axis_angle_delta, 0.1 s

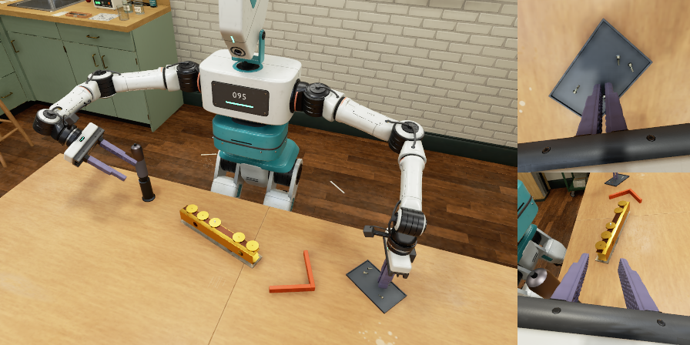R 459 -251 215, -15 81 -56, 97 0 -26, 50. L 439 568 15, 0 0 -100, -98 -18 0, 6. Base. Camera 1102 401 895, -73 -25 -64, -34 94 2

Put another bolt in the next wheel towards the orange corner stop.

right position: 0.0 0.0 0.0; rotation: -0.81 0.59 -0.01 0.2
left position: 0.1 -0.4 1.7; rotation: -0.99 -0.14 0.00 0.7; gripper: 0.0
base: 0.0 0.0 0.0
